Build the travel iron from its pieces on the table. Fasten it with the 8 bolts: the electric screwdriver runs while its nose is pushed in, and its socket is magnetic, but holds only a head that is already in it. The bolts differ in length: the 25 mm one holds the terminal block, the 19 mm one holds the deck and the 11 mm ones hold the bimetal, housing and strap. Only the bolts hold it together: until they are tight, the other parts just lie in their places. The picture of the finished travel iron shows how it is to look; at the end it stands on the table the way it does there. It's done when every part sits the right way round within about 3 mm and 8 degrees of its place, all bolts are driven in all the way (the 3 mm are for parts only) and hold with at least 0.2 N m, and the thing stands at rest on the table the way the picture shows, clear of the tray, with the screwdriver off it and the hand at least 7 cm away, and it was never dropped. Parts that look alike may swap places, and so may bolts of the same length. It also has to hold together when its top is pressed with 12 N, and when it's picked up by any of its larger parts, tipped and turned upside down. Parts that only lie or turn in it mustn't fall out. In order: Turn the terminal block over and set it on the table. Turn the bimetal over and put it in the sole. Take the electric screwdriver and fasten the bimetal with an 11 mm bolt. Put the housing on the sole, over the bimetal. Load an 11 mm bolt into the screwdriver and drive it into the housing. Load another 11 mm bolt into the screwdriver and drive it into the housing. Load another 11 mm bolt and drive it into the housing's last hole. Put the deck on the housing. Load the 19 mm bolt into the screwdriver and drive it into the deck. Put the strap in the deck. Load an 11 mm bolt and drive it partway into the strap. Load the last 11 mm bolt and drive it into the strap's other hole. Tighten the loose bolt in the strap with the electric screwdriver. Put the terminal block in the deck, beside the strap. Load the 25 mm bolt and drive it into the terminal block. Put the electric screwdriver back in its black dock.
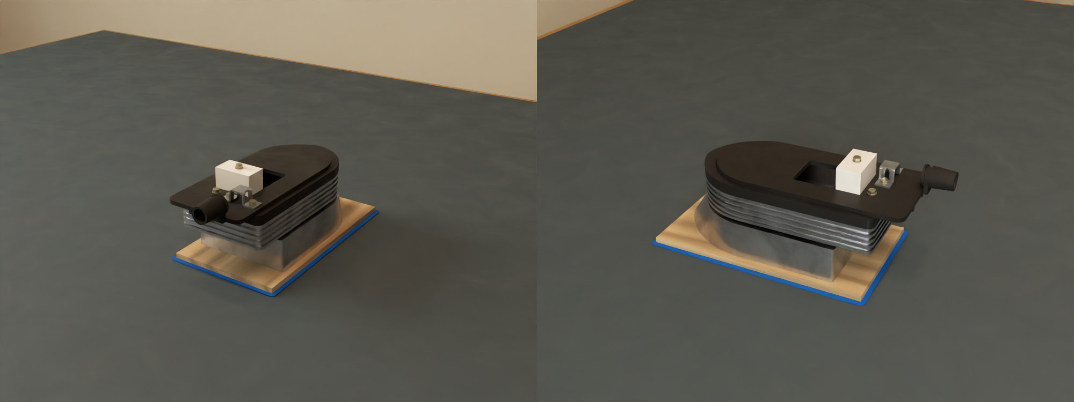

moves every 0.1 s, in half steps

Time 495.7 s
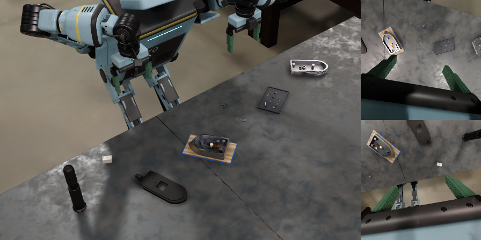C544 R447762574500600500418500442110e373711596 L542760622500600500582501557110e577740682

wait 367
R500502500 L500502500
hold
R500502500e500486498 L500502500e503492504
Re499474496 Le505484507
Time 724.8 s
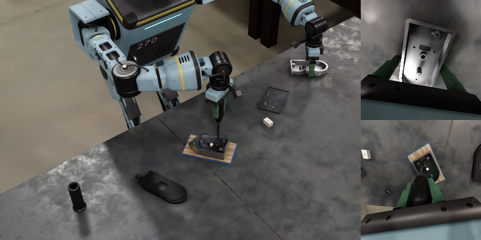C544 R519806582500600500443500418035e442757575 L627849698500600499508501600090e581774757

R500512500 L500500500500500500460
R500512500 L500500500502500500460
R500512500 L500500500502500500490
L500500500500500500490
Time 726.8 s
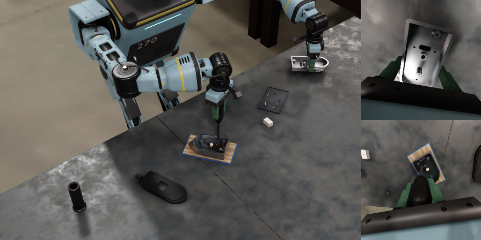C544 R519808582500600500443500418035e442758575 L628844698500600499508501600082e581772757

L500488500
R500510500 L500488500
L500488500
L500490498
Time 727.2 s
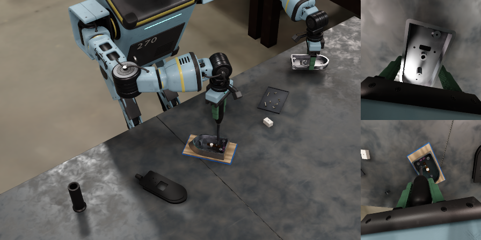C544 R519808582500600500443500418035e442758575 L627841698500600499508501600082e581771758

R500510500 L502492498
hold
L500498500
hold
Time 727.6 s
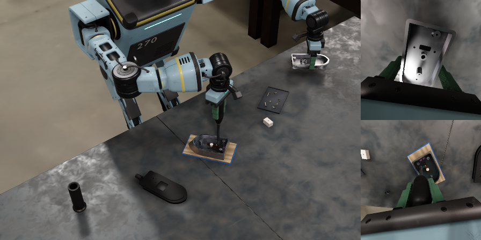C544 R519808582500600500443500418035e442758575 L627840698500600499508501600082e581771758

R500510500
hold
hold
R500510500
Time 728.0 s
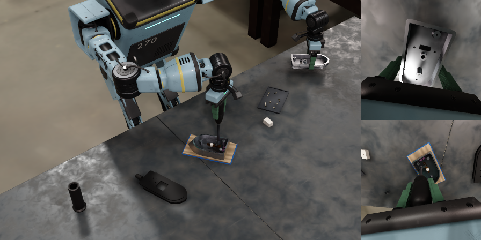C544 R519808582500600500443500418035e442758575 L627840698500600499508501600082e581771758

hold
hold
hold
R500510500
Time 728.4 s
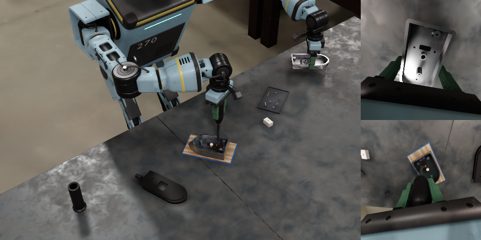C544 R519808582500600500443500418035e442758575 L627840698500600499508501600082e581771758

hold
hold
hold
hold
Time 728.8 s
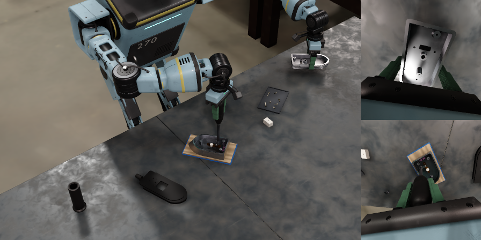C544 R519808583500600500444500417035e442758575 L627840698500600499508501600082e581771758

hold
hold
hold
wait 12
Re541704561 Le482578500
